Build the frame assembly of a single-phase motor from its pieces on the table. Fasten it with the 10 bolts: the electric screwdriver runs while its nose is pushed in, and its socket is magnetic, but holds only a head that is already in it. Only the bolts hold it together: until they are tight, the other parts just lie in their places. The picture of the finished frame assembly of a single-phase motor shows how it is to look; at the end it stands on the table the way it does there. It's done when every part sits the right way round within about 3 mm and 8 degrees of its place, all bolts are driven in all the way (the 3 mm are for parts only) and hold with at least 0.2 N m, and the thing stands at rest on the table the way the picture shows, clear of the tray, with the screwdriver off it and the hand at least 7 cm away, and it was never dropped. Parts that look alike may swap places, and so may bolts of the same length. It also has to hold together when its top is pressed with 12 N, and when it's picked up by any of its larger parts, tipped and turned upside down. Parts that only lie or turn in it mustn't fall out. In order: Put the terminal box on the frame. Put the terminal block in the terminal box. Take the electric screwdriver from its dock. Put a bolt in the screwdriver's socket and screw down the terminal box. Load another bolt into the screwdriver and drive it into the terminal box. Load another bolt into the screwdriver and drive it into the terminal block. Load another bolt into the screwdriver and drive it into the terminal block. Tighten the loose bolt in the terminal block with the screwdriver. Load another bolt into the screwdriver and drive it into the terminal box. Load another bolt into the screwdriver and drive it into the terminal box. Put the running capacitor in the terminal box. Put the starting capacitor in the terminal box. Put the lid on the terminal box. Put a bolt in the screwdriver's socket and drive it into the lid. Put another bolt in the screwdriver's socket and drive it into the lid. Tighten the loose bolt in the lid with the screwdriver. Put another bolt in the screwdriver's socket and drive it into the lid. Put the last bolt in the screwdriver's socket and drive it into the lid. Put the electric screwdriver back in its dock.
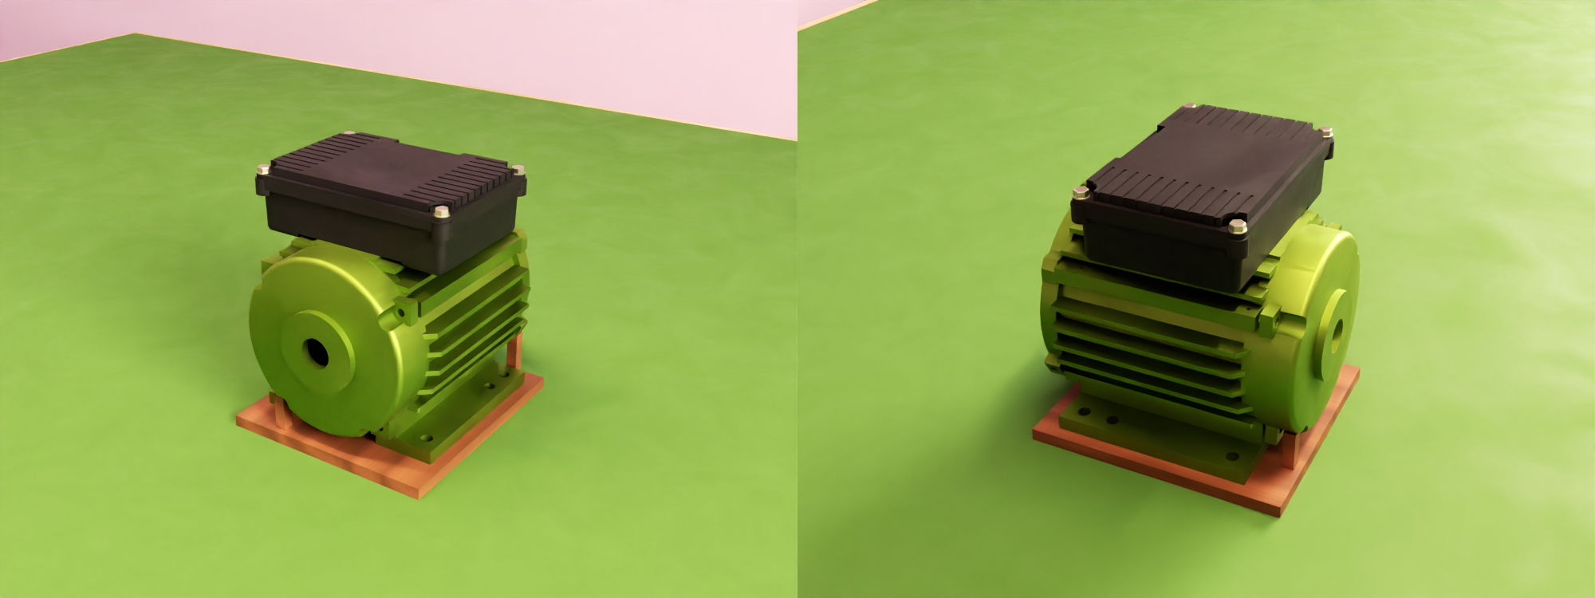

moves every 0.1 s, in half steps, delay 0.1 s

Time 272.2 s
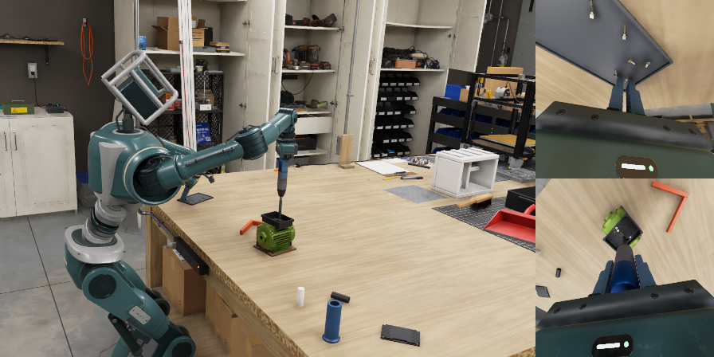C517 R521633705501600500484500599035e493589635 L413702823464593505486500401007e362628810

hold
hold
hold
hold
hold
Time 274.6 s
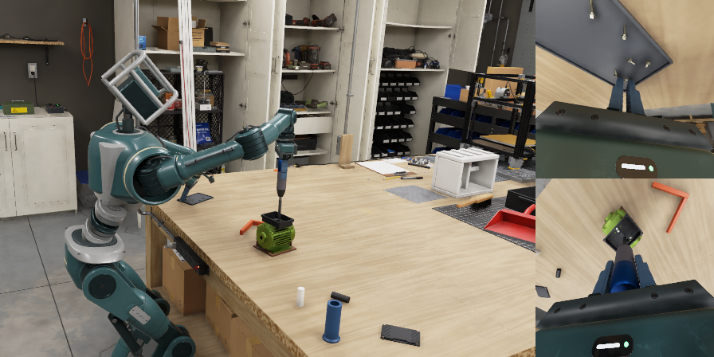C517 R520633705501600500484500599035e493589635 L413702823464593505486500401008e362628810

hold
hold
L500500500500500500493
hold
R500502500
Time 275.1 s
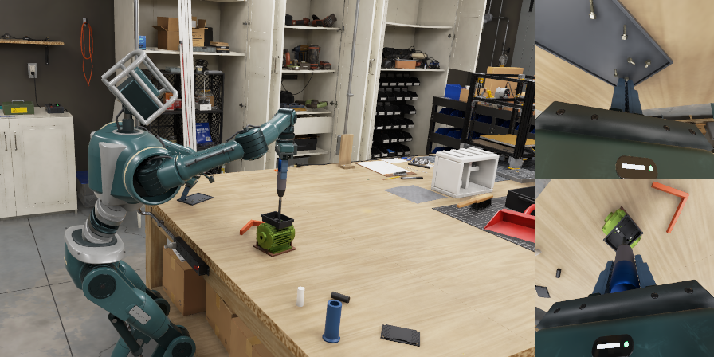C517 R520633705501600500484500599035e493589635 L413702823464593505486500401002e362628810

R500506498
R498512498
hold
R500510500 L500500500
R500508500 L500488500
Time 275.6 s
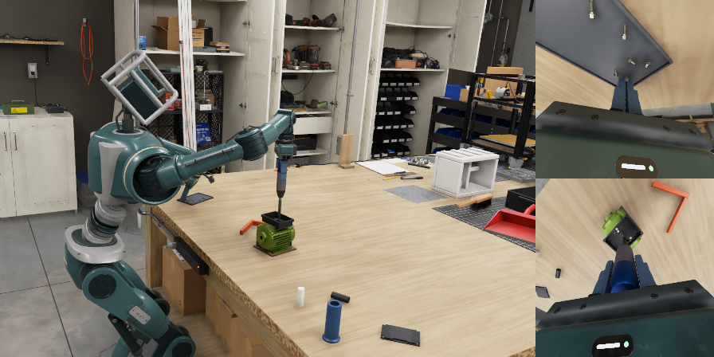C517 R520634705502600500484500599035e493590634 L413702823464593505486500401002e362628810

L500470500
L505456495500502498500
L512450489499504496500
L527452475498508490500
L545462461496512484500
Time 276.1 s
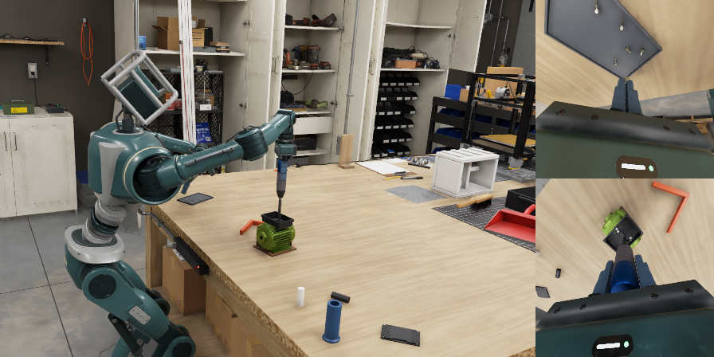C517 R520634705502600500484500599035e493590635 L417690819469595506482500402002e360625811

L563472443494518475500
L578478429493522469500
R500508500 L583484422491524467500
L584490419486524466500
R500510500 L581490422484524467500
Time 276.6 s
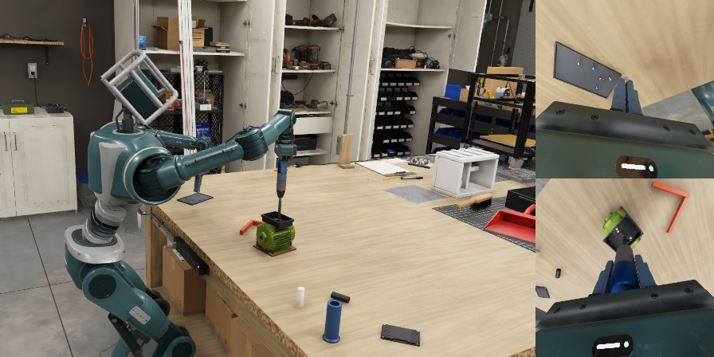C517 R520634705501600500484500599035e493590635 L438685799498600500462500408002e364626811

L579486423484524467500e524500499
L578482421484524467500
R500508500 L582480418482526467500
L583482416481526469500
L585480415479524472500
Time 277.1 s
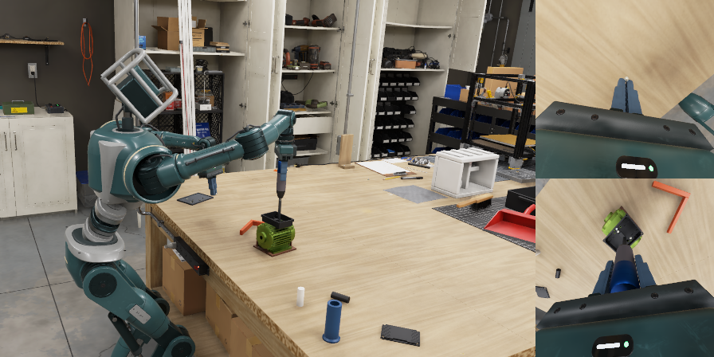C517 R520635705502600500484500599035e493589635 L458681779523596485443500418002e373628810

R500508500 L585478413477524472500
L581478414477524472500e551516489
L579478414475524473500
R500508500 L581476414473524473500
L578478417474524475500
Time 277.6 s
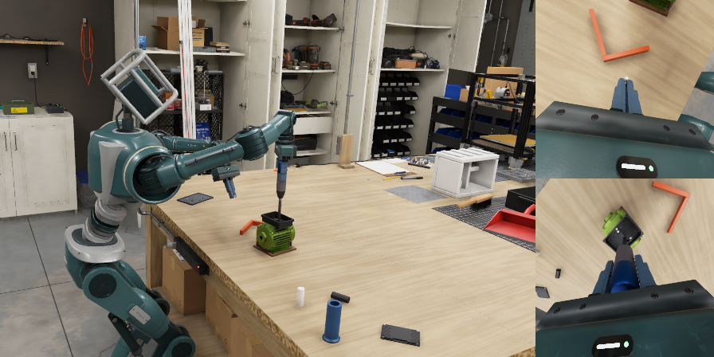C517 R520635705501600500484500599035e493589635 L482674753539580455425500434002e388633806

L576480417472524476500
L569480423473522479500
R500508500 L560480431475520481500
L549484446480516486500
R500510500 L534490461486512491500
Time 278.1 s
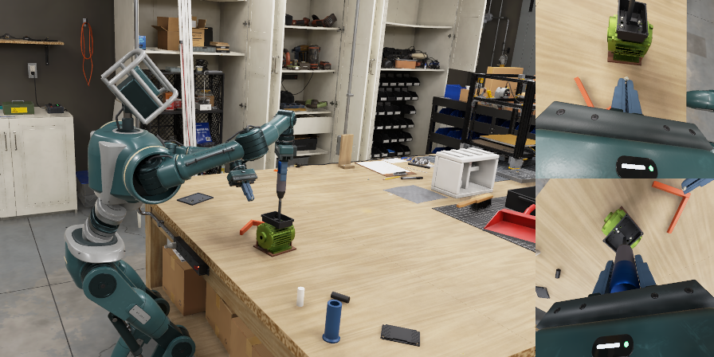C517 R520635705501600500483500599035e493589635 L497668735540561432414500449002e403642797

L521496477490506494500
L513498485495504497500
L506498492498502498500
L503500497
hold
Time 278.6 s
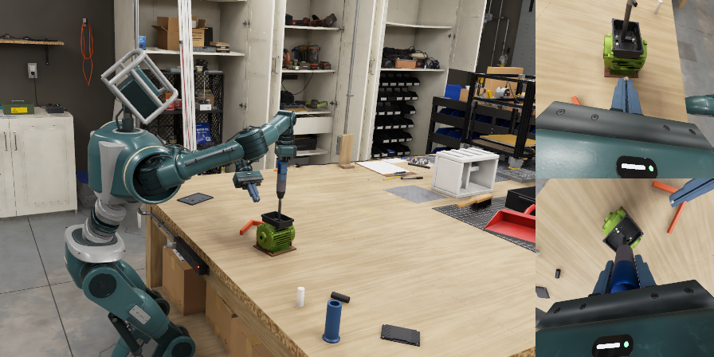C517 R520635705501600500484500599035e493589635 L500668732540557428412501452002e406644794

hold
R500510500
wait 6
R500504500
R500490500
R497478495
R483476481
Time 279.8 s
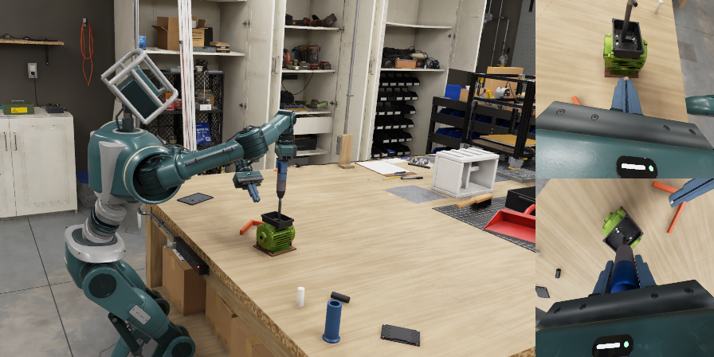C517 R520634705501600500484500599035e493589634 L500668732540558429412500452002e406644794

R471478472
R474492477
R485502487
R493506495
R498506498500514500500
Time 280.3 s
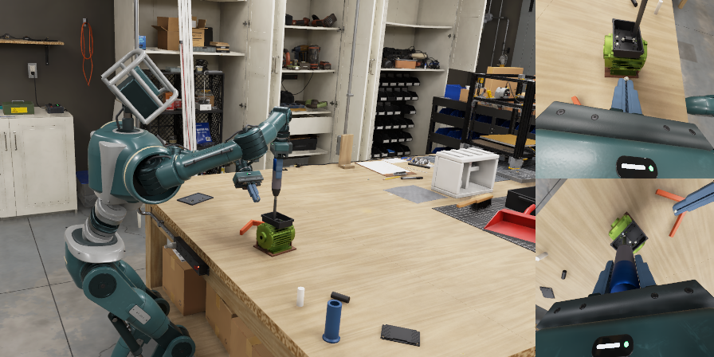C517 R515632700501600500484500599035e492588628 L500668732540558429412500452002e406644794

R500508500500558500500
R500506500500590500500e492488500
R500502500500578500500 Le501496504
R500502500500538500500
R500502502500468500500
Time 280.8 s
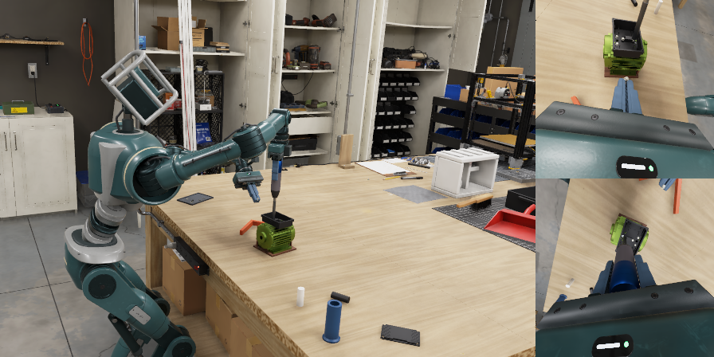C517 R515633700501600499536500593035e491586628 L500668732540558429412501452002e406643795

R500502502500410500500
R500502502500386500500
R500502500500382500500e506512499
R500502500500382500500 L500500500
R500502500500412500500
